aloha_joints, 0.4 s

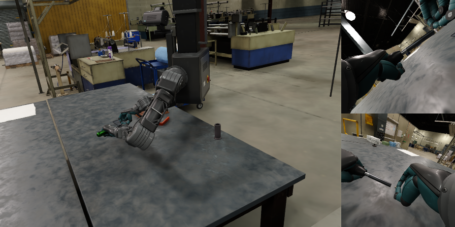R joints 24 19 -64 114 -17 -79 85, 473 41 103, 31 28 -91, 94 -21 26, 0, tips 18 39 106, 19 51 108, 6 44 65, -10 42 58. L joints 19 56 -62 114 -50 -42 96, 532 190 82, 69 -7 -72, -68 26 -68, 0, tips 35 -64 103, 20 -38 67, 5 -37 67, -10 -34 61. Torso joints 344. Base. Camera -350 1439 772, 30 -88 -36, -95 -29 -8
[0.337, 0.982, -1.078, 1.990, -0.881, -0.733, 1.675, 0.00, 0.035, -0.064, 0.103, 0.020, -0.038, 0.067, 0.005, -0.037, 0.067, -0.010, -0.034, 0.061, 0.425, 0.327, -1.110, 1.992, -0.299, -1.376, 1.482, 0.00, 0.018, 0.039, 0.106, 0.019, 0.051, 0.108, 0.006, 0.044, 0.065, -0.010, 0.042, 0.058, 0.344, 0.000, 0.000, 0.000]

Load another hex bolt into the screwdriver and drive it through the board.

[0.339, 0.985, -1.078, 1.993, -0.872, -0.733, 1.670, 0.00, 0.034, -0.065, 0.103, 0.022, -0.047, 0.056, 0.005, -0.047, 0.059, -0.010, -0.042, 0.055, 0.431, 0.300, -1.094, 1.979, -0.257, -1.390, 1.471, 0.00, 0.019, 0.043, 0.104, 0.020, 0.048, 0.106, 0.006, 0.044, 0.064, -0.010, 0.043, 0.056, 0.344, 0.000, 0.000, 0.000]
